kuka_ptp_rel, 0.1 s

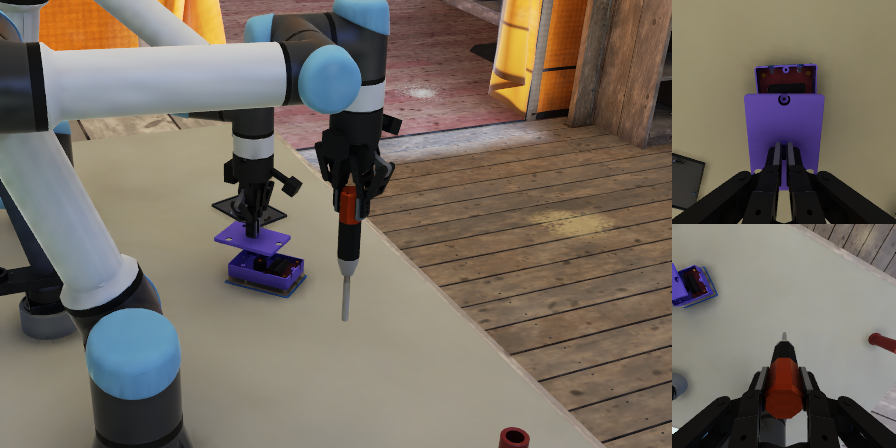R joints -5 -21 111 90 90 -30, 412 -316 317, 0 0 -100, 42 -91 0, 32. L joints 34 9 117 126 91 165, 386 40 110, 0 1 -100, -75 -66 -1, 4. Camera -117 -1371 876, 39 80 -45, 91 -41 4

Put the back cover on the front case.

R: GRIP(22.7)
L: PTP_REL {A1 0.34, A2 0.19, A3 0.28, A4 0.83, A5 0.29, A6 1.04}
L: GRIP(0.0)
